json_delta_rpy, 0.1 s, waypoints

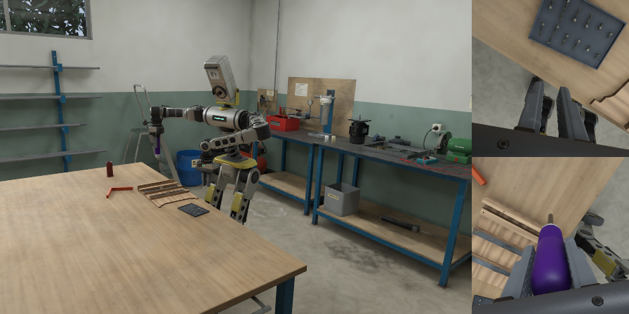R 354 -298 251, -1 0 -100, -87 -50 0, 34. L 418 199 133, 0 0 -100, 14 -99 0, 17. Base. Camera 1593 1371 708, -74 -62 -25, -64 76 3

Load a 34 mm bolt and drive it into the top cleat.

{"right": {"position": {"x": 3.9, "y": 6.7, "z": 0.1}, "rotation": {"roll": -0.1, "pitch": 0.1, "yaw": -0.4}, "grip": 0.22}, "left": {"position": {"x": -3.6, "y": 7.5, "z": -0.3}, "rotation": {"roll": 0.2, "pitch": 0.1, "yaw": -0.4}}, "base": {"forward": 6.4, "left": -0.5, "turn_left": -5.0}}
